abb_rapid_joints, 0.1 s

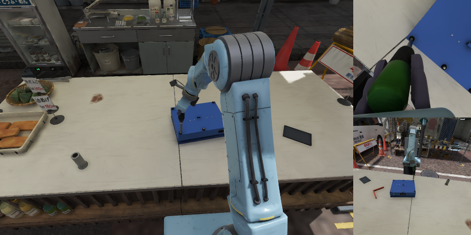R joints -11 33 -5 101 20 45 91, 601 120 263, 16 29 -94, 87 -49 0, 31. Torso joints 572. Base. Camera 21 180 801, 69 -4 -72, -6 -100 0
MoveAbsJ [-10.7,33.3,-5.3,100.9,19.9,44.6,90.8], vmax, fine, tool0;
g_MoveTo 30.6;
Set_torso [572.3];
Set_base [0.0,0.0,0.0];

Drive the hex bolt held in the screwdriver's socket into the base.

MoveAbsJ [-11.0,33.9,-5.3,100.2,19.9,44.7,91.1], vmax, fine, tool0;
g_MoveTo 0.1;
